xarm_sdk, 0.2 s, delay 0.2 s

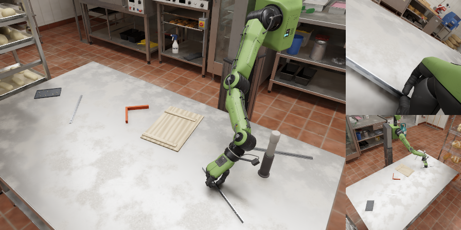R 396 -695 2, -2 -7 -100, -18 -98 8, 0, tips 17 38 106, 19 56 107, 7 44 66, -10 41 59. Base. Camera 844 -1218 845, -66 47 -59, 58 82 0
arm.set_servo_cartesian([395.6, -694.8, 2.2, 175.6, 0.5, -10.6])
arm.set_gripper_position(0)
arm.move_thumb(17.4, 37.8, 105.5)
arm.move_index(18.7, 55.5, 107.1)
arm.move_middle(6.8, 43.8, 66.2)
arm.move_ring(-10.3, 41.4, 59.3)
base.move(0.0, 0.0, 0.0)

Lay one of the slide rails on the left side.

arm.set_servo_cartesian([393.2, -704.0, 2.3, 175.7, 0.5, -10.6])
arm.move_thumb(17.4, 36.4, 105.5)
arm.move_index(18.7, 57.5, 106.6)
arm.move_middle(6.8, 43.8, 66.8)
arm.move_ring(-10.3, 41.3, 59.5)
